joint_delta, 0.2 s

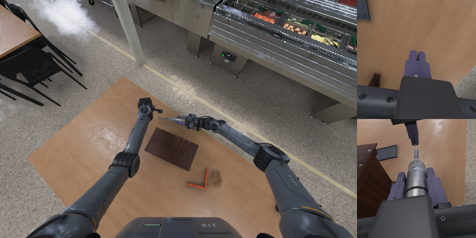R joints 39 27 -77 62 -15 30 35, 527 0 152, 25 91 -32, 96 -26 0, 34. L joints 28 -3 -7 52 17 -78 61, 583 213 91, 4 6 -100, 94 -35 1, 2. Torso joints 589. Base. Head 0 68. Camera 217 0 937, 38 0 -93, 0 -100 0

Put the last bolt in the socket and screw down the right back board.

R500500501500501502500466 L510485504480523497527498
